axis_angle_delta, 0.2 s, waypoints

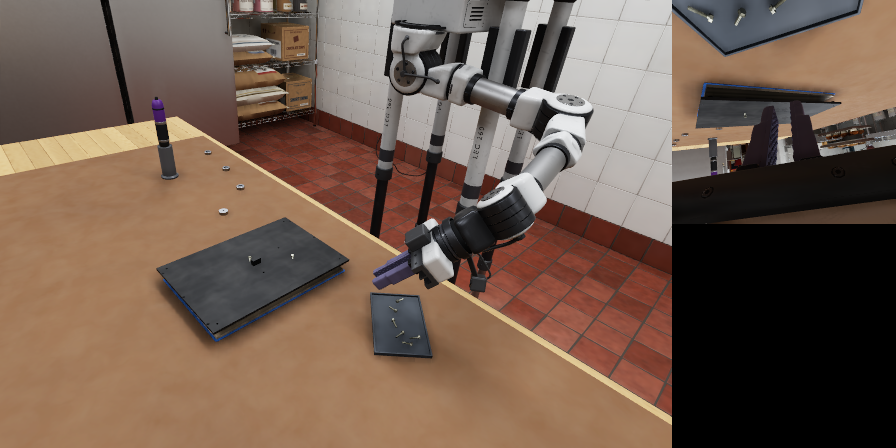R 663 310 93, 47 -57 -67, 76 65 -2, 14. Base. Camera 1101 641 529, -59 -61 -52, -74 67 6

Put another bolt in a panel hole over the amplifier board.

position: -1.0 4.9 0.0; rotation: 0.25 0.08 0.96 6.7
base: 0.0 0.1 0.0
